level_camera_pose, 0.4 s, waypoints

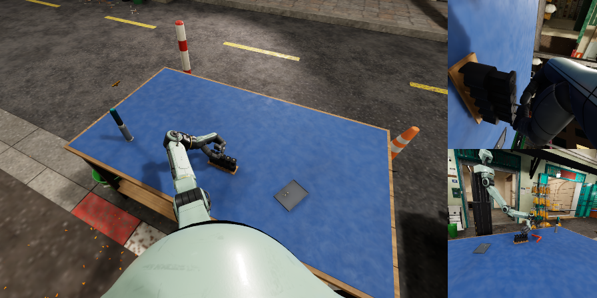R -2 774 559, 75 54 -38, 45 0 89, 0, tips 22 45 128, 25 67 131, 8 53 87, -13 49 77. Base. Camera 874, 0 79 61, 100 0 0
R499693390575554462545500589000t500500500i500500500m500500500r500500500 B500500500

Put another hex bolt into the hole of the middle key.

R499694390t500501500i500500499
